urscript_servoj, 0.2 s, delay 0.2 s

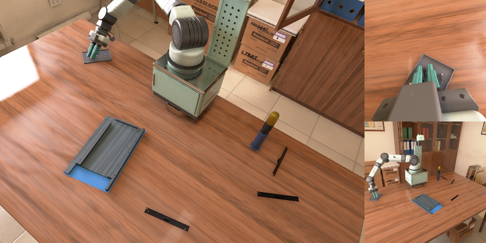R joints 123 82 40 77 1 43 -113, 68 -564 781, 69 5 -72, 6 -100 0, 14. Camera 781 397 1703, -56 -28 -78, -57 81 12
servoj([2.1419, 1.4351, 0.6965, 1.3480, 0.0136, 0.7553, -1.9765])
rq_move(216)

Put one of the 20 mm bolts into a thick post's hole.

servoj([2.1437, 1.4397, 0.6970, 1.3490, 0.0145, 0.7503, -1.9775])
rq_move(246)
